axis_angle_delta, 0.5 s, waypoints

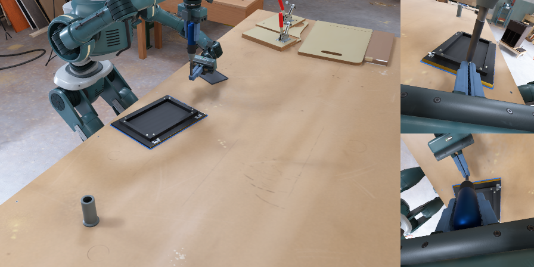R 422 63 278, 0 -1 -100, 99 -17 0, 35. L 420 73 93, 1 -98 -20, -100 -1 0, 2. Base. Camera 1247 -1395 991, -39 72 -58, 88 48 2

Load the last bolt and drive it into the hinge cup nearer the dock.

right position: -0.1 0.0 0.1; rotation: 0.74 -0.61 0.29 0.1; gripper: 0.0
left position: 0.0 0.0 0.1; rotation: -0.96 -0.28 -0.04 0.2; gripper: 0.0
base: 0.0 0.0 0.0
